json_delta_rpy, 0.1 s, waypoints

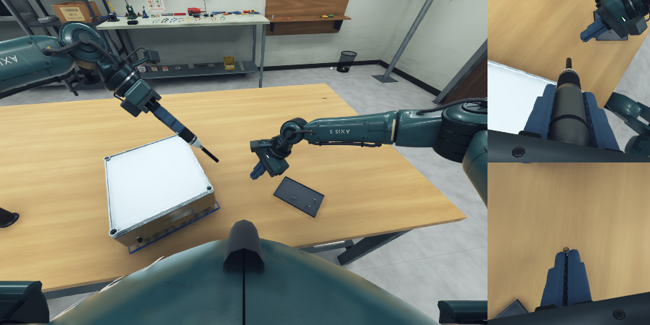R 478 -37 56, -2 47 -88, 86 46 23, 2. L 477 172 260, 0 -56 -83, -76 -54 36, 29. Base. Head 0 48. Camera 109 0 529, 67 0 -74, 0 -100 0

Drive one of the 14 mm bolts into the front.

{"right": {"position": {"x": 5.8, "y": 41.6, "z": 9.5}, "rotation": {"roll": 7.8, "pitch": 13.0, "yaw": -18.5}, "grip": 0.00}, "left": {"position": {"x": 8.7, "y": -12.3, "z": -38.5}, "rotation": {"roll": -5.6, "pitch": -0.1, "yaw": 0.0}, "grip": 0.14}, "base": {"forward": 0.1, "left": 0.1, "turn_left": 0.0}, "head": {"pan": 0.0, "tilt": -0.1}}
